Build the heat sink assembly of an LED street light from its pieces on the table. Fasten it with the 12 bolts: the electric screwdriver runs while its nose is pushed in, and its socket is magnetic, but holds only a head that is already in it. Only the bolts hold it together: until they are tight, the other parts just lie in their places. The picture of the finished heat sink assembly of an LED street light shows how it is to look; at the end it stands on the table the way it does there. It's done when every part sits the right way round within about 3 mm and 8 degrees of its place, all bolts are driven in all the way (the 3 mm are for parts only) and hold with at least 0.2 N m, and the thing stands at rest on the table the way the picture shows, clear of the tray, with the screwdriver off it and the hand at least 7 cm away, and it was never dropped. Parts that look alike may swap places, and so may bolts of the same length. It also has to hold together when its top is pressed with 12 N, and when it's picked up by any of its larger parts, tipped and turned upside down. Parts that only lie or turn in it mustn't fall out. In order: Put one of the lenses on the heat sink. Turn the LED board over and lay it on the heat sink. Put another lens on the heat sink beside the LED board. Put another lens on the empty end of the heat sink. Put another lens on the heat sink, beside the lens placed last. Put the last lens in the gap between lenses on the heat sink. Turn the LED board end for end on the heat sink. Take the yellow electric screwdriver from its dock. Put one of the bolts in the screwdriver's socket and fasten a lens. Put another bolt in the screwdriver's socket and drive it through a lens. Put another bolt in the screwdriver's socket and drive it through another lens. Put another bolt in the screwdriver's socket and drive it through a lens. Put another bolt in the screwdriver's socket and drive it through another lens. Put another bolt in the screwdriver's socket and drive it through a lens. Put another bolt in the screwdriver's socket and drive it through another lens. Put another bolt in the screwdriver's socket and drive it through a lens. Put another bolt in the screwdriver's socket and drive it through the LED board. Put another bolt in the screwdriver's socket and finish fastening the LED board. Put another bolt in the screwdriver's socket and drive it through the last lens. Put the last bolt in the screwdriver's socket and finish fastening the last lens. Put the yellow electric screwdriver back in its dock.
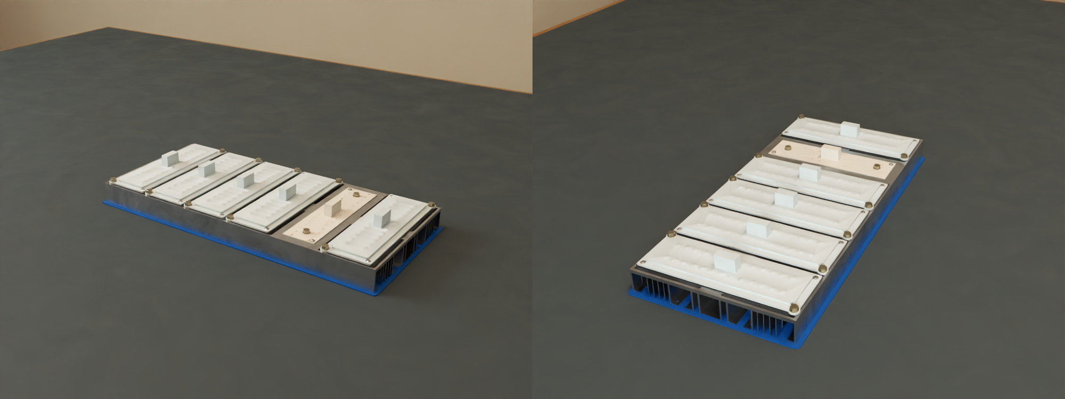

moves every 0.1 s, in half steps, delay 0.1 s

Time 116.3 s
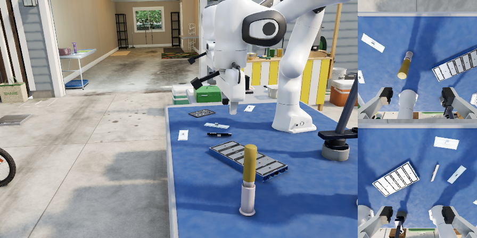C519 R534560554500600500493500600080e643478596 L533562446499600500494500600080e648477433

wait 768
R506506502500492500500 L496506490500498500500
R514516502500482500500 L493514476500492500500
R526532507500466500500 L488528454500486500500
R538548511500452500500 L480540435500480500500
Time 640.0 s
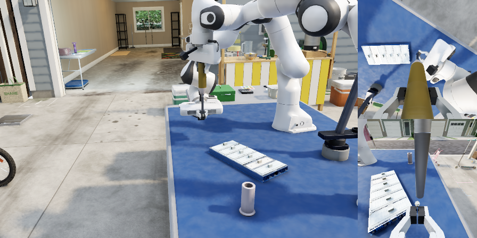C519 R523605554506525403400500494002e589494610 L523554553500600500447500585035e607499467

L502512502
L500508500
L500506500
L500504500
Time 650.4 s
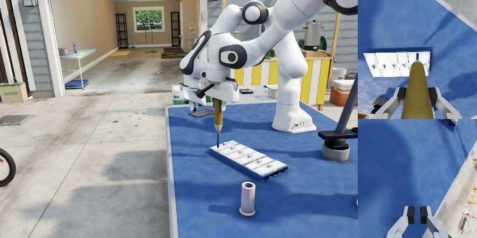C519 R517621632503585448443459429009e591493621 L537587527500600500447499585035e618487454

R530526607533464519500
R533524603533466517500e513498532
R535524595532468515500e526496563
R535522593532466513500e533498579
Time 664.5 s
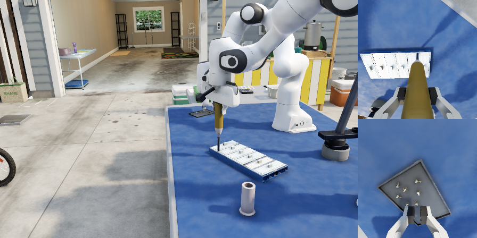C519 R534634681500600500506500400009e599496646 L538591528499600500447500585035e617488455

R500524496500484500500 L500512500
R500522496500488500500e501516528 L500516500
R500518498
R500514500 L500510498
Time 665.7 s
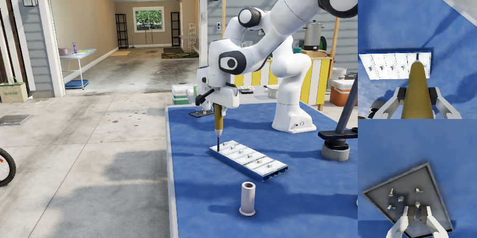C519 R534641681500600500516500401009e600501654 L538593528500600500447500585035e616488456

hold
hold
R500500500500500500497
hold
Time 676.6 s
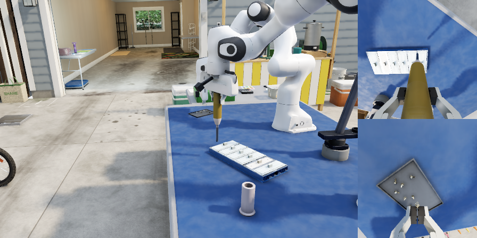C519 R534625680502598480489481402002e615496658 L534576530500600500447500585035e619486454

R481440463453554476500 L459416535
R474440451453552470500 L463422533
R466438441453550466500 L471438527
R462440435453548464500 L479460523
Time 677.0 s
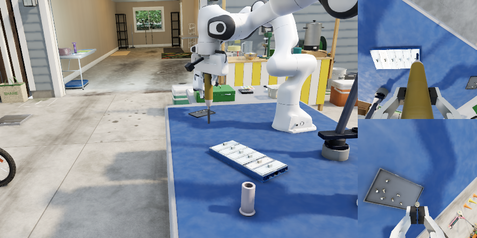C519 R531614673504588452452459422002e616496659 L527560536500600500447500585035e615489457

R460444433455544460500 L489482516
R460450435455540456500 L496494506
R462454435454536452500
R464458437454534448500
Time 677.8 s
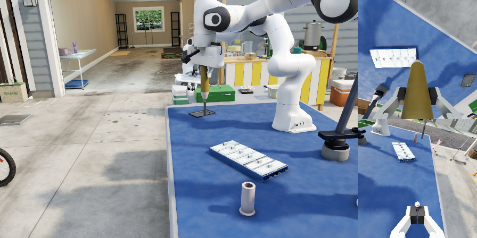C519 R515593646506537407402486488002e607506666 L524555540500600500447500585035e613491459

R477476399486504486500
R480480391494502494500
R484490389
R488496390
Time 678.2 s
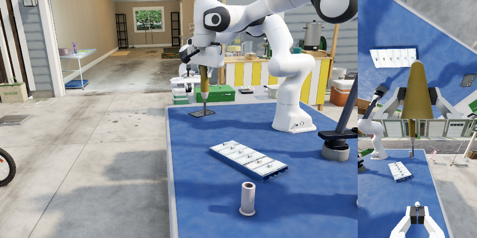C519 R510588623506524403400501493002e603505661 L524555540500600500448500585035e613491459

R496504390
R502510390
R510518390
R518524393
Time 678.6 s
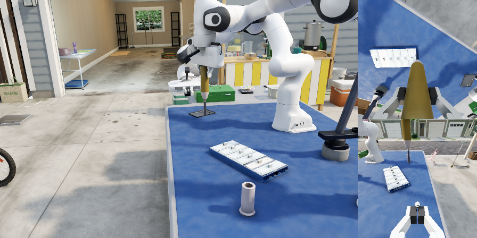C519 R509589599507524403400500493002e599502655 L524555540500600500447500585035e613491459

R523528397
R529532399
R535536399
R539538401
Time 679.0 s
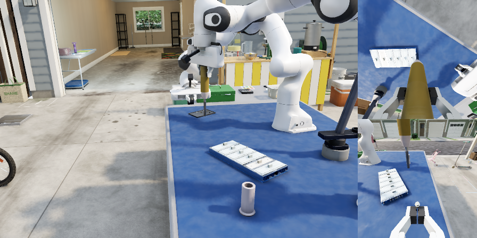C519 R513594580506524403400500493002e596502652 L524555540500600500447500585035e613491459

R539538407
R535536415
R528530431
R520522455
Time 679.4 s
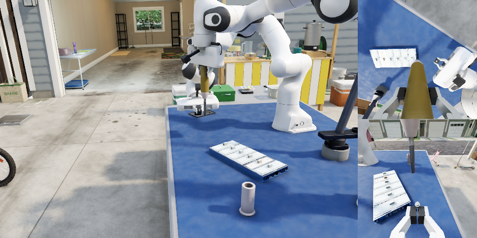C519 R520602560506524403400500494002e590505649 L524555540500600500448500585035e613491459

R509512476
hold
hold
hold
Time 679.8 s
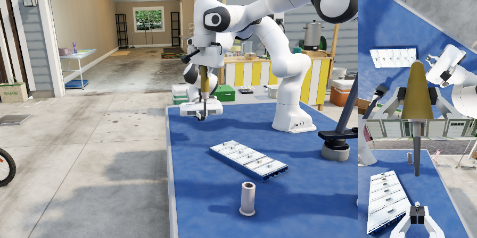C519 R523605553506524403400500494002e588507648 L524555540500600500447500585035e613491459

hold
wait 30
L498498504500506500500
L498496510500516500500
L497496520500532500500
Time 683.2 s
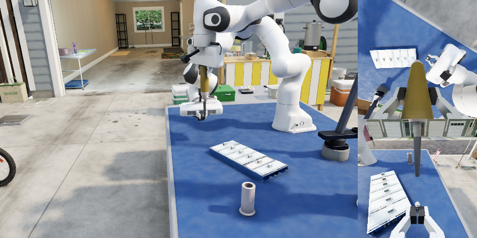C519 R523605553506524403400500494002e588507648 L524555540500600500450500587035e613491459

L495494530500548500500
L493494536500560500500
L493494540500566500500
L495494538500562502500
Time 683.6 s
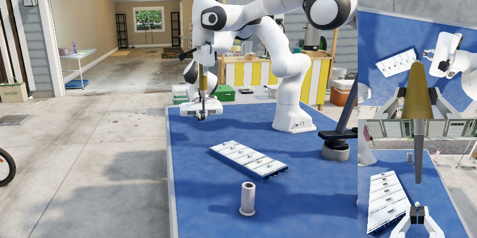C519 R523605553506524403400500494002e588507648 L523554548500600500493500600035e608496463

L495494530500550502500
L495494522500532500500
L495496516500516500500
L500498512
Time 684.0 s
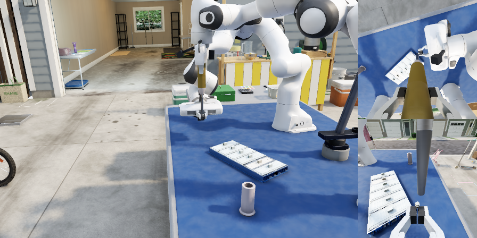C519 R523605553506524403400500494002e588507648 L522554552500600500519500598035e605499465

hold
hold
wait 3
L500496500500502500500
hold
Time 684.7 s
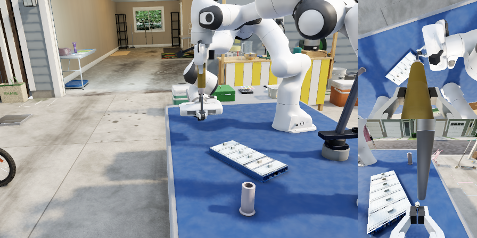C519 R523605553506524403400500494002e588507648 L522554553499600500520500598035e605500466

hold
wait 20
L502500500
L506508500
L508514500
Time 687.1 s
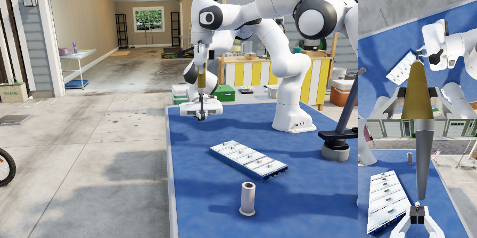C519 R523605553506524403400500494002e588507648 L523554553499600500521500598035e605500466

L506516500
R500498500 L502514500
L500510500
L500506500
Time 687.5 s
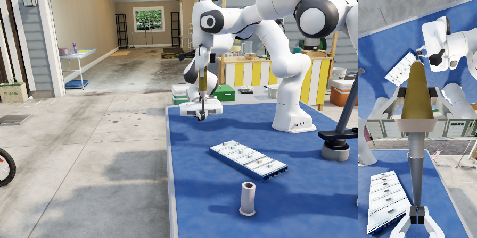C519 R523605553506524403400500494002e588507648 L523558553499600500521500598035e605500466

L500504500
L500502500
L500502500
hold
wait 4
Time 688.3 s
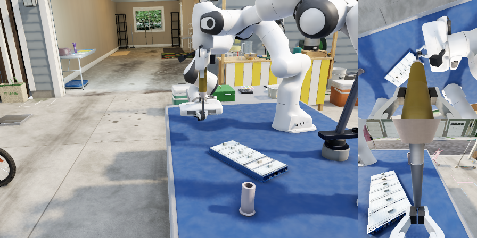C519 R523605553506524403400500494002e588507648 L523558553499600500521500598035e605500466

hold
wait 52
R500500500500500500515
R500500500500500500509
hold
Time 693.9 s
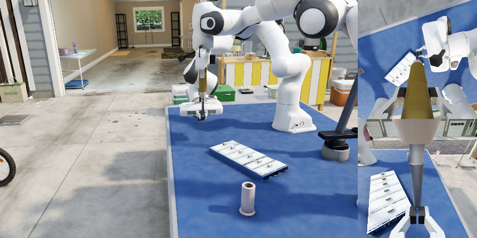C519 R523605553506524403400500494010e588507648 L523559553499600500521500598035e605500466

R500500500500500500497
hold
hold
hold
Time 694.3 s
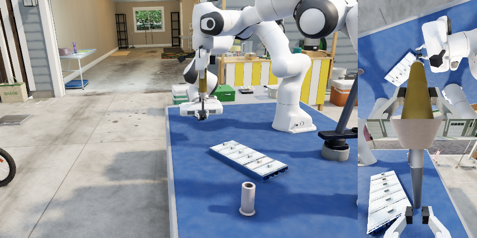C519 R523605553506524403400500494014e588507648 L523559553499600500521500598035e605500466

R498496514
R497494530
R490496552506498506500 L500496488
R486502568512496514503 L505494470
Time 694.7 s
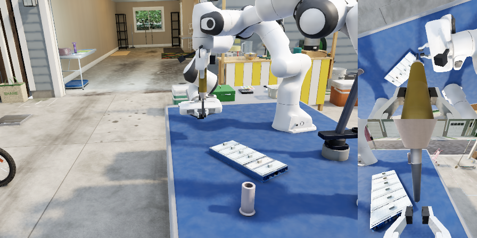C519 R522604557506525403400500494014e589506649 L523559553499600500521500598035e605500466

R481510585517492527500 L527502459
R477522599525488535497 L555516458
R476526605529484539500 L579530463
R476526605531482539500 L589536463
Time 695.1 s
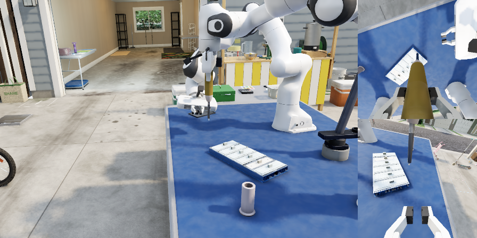C519 R518607576506540409403481485012e594502649 L531561545499600501521500598035e612492460

R476526605533478539500 L597536465500500498500
R474524605533476537500 L599532463
R478526609533476535500 L597534461
R482530609533474535497 L597538461
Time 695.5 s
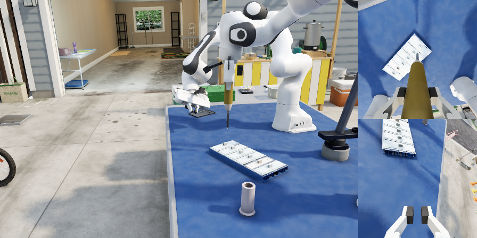C519 R513614602505564423418459460012e597499649 L554571536499600501521499598035e630481450

R488530610533470533500 L595540459
R496526610533468531500 L591540463
R502526610535466529500 L575544468
R508528608535466525500 L555546478
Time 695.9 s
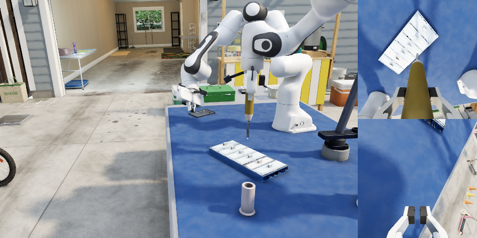C519 R512619623504579439438454436008e598498649 L571579529499600501521499598035e641478446

R514530607535464523500 L530538489
R520530609533462521500 L512526498
R526528607533462519500 L502512500
R528526607533462517500 L500502500
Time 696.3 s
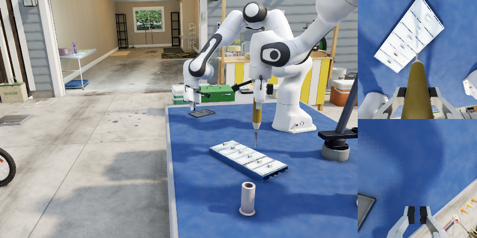C519 R516625646503592462466465413008e600498650 L577586527499600501521500598035e643478446

R531522605534460515500
R532524607534460511500
R529522601532464509500e506506514
R527522589528468505500e507512524
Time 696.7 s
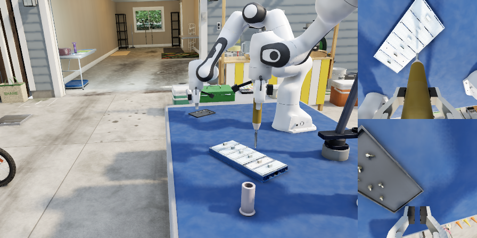C519 R523630669502599485496485401008e602498652 L577587527500600501521500598035e643478446

R522520565522476503500
R513518538514484502500e503512518
R503510516508492502500
R504506508 L500498500
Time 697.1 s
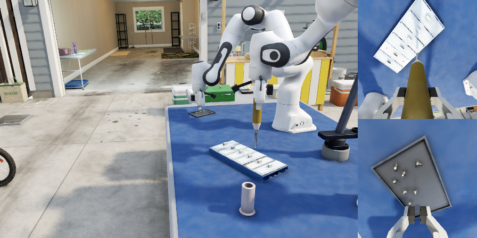C519 R527634681500600499513499401008e604500657 L577587527500600501521500598035e643478446

hold
hold
hold
hold
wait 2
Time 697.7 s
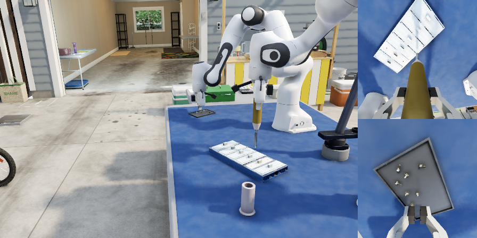C519 R527634681500600500513500401008e603500656 L577587526500600501521500598035e643478446

hold
hold
hold
hold
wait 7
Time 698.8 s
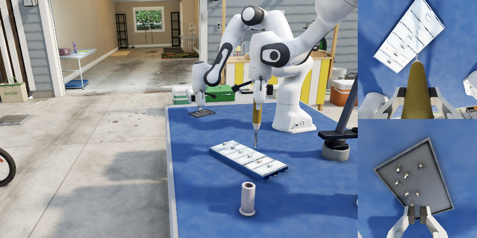C519 R527634681500600500513500401008e603500656 L577587526500600501521500598035e643478446

hold
hold
hold
hold
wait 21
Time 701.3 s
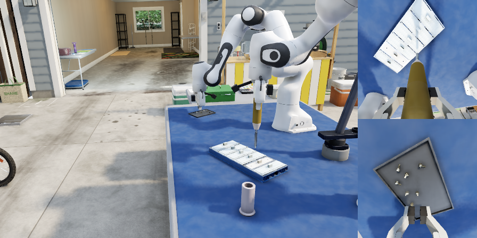C519 R527634681500600500513500401008e603500656 L577587526500600501521500598035e643478446

hold
hold
hold
hold
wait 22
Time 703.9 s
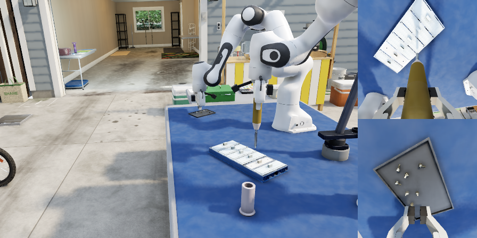C519 R527634681500600500513500401008e603500656 L577587526500600501521500598035e643478446

hold
hold
hold
hold
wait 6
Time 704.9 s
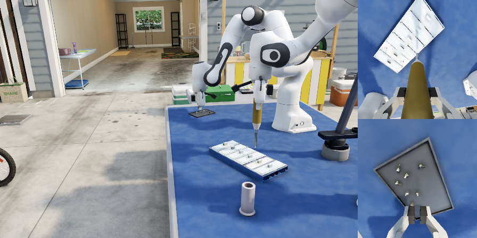C519 R527634681500600500513500401008e603500656 L577587526500600501521500598035e643478446

hold
hold
hold
hold
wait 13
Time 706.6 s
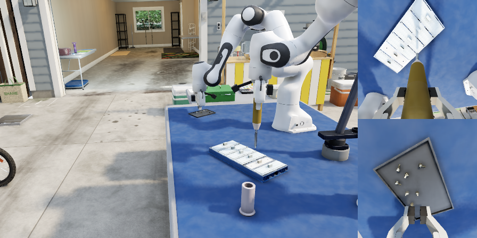C519 R527634681500600500513500401008e603500656 L577587526500600501521500598035e643478446

hold
hold
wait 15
L500500500
L502506498
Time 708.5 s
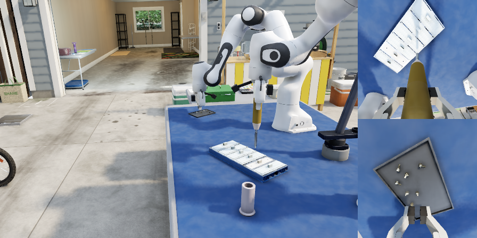C519 R527634681500600500513500401008e603500656 L577587526500600501521500598035e643478446

L504512498
L504514500
L502512500
L500508500
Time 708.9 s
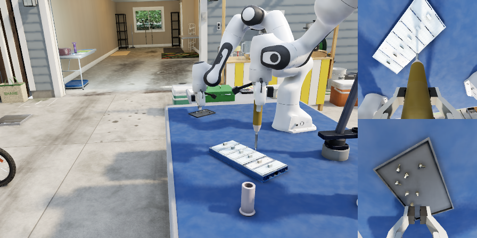C519 R527634681500600500513500401008e603500656 L577589526499600501521500598035e642478446

L500504500
L500504500
hold
hold
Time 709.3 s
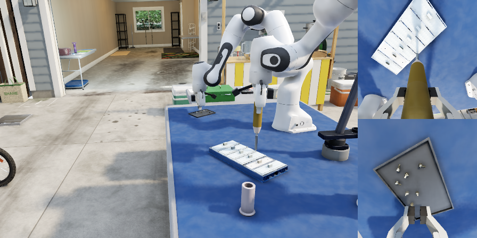C519 R527634681500600500513500401008e603500656 L578591526499600500521500598035e641478447

L498498500
hold
hold
hold
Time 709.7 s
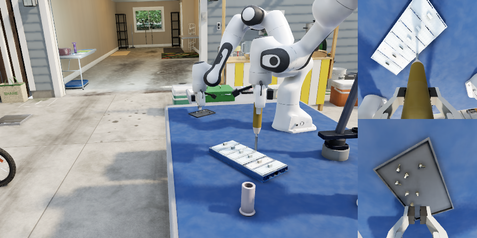C519 R527634681500600500513500401008e603500656 L577591526500600501521500598035e641479447

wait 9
R500506500500494500500 L502502500
R500516498500486500500e499512516 L502508500
R500522498500488500500 L500512500
R500522500500492500500e499518520 L500516500
